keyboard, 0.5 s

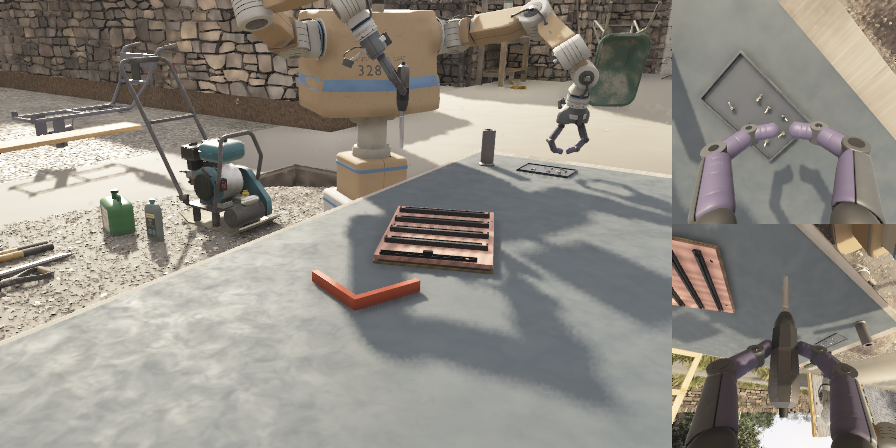R 159 171 1506, 56 83 -6, 10 0 99, 22, tips 0 -19 145, 0 20 145. L 660 384 1731, -4 98 21, 98 0 19, 10, tips 0 13 130, 0 -13 131. Base. Camera 1196, 0 33 95, 100 0 0

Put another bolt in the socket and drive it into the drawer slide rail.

R> x15 L> d1 f11 s1 x1
